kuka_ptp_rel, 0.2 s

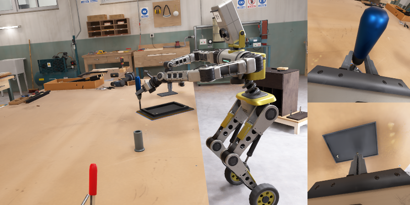R joints 86 83 -94 102 -92 82 98, 380 -442 34, 0 0 -100, -98 -18 0, 2. L joints 85 6 -91 56 -114 27 24, 686 -90 132, 67 -55 -50, -64 -77 0, 34. Torso joints 293. Base. Camera 937 1622 521, -19 -95 -26, -97 22 -8

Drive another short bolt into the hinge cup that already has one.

R: PTP_REL {A1 1.32, A2 -0.60, A3 2.05, A4 -0.09, A5 3.35, A6 2.00, A7 -5.10}
R: GRIP(4.4)
L: PTP_REL {A1 -0.09, A2 -0.02, A3 -0.02, A4 -0.08, A5 -0.02, A6 -0.09, A7 -0.05}
L: GRIP(24.5)
